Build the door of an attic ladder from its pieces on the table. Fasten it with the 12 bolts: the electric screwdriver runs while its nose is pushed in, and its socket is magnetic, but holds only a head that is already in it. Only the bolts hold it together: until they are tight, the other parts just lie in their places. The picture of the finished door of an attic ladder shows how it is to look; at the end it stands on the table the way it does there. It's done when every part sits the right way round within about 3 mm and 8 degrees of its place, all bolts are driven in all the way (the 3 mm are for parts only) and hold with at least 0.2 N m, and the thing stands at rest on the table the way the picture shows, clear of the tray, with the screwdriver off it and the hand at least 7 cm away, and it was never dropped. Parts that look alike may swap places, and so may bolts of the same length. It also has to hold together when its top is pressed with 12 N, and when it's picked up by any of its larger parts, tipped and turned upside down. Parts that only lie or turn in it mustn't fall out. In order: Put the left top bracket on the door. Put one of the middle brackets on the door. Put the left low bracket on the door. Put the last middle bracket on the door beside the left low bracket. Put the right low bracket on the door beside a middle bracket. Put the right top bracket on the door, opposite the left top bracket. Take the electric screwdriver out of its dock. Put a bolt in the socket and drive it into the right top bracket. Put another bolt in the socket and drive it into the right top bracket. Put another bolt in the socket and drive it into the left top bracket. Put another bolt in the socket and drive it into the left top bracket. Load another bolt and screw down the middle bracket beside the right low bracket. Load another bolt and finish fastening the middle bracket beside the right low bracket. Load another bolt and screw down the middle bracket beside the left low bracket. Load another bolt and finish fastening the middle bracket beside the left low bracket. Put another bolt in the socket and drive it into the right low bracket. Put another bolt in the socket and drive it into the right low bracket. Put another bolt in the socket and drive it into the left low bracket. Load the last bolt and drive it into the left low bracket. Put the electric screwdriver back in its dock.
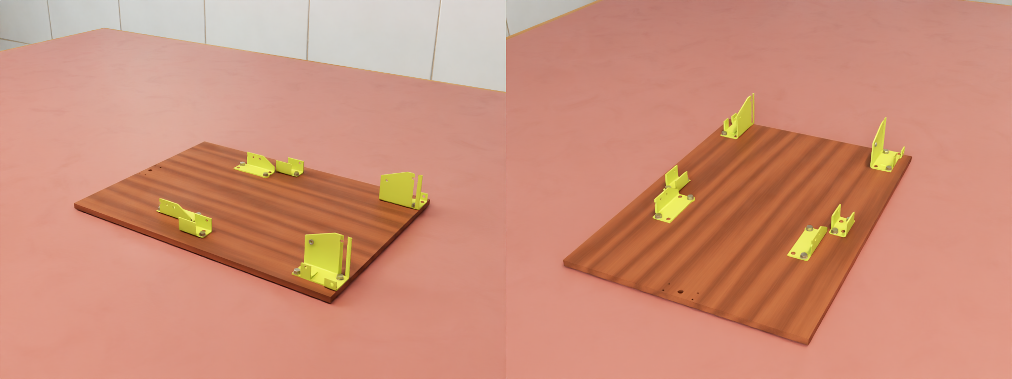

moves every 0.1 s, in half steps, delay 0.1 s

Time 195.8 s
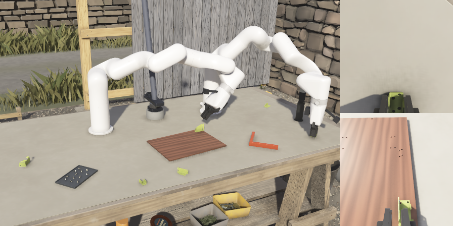C521 R551666678439572466454502589010e487598697 L687683667500600499448499414016e626577743

R491500413495514472500 L480454503500508500500e474468506
R488500402495516468500 L461452504500514500500
R485500396494518465500 L434456504500522500500
R484498397496518466500 L416466508502530501500
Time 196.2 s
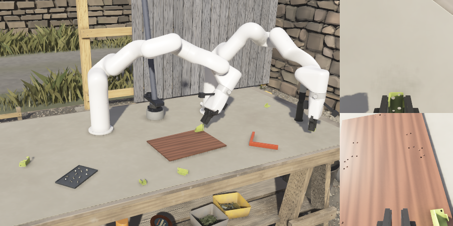C521 R549667660451581469465515593010e478580693 L681674668500600499442499418016e619569745

R481500398496518466500e457442479 L402474508502536501500
R477500396496520466500 L396478507502538501500
R472502407499520465500 L397486509500536500500
R468500405500522466500 L394494506499538502500e436462508
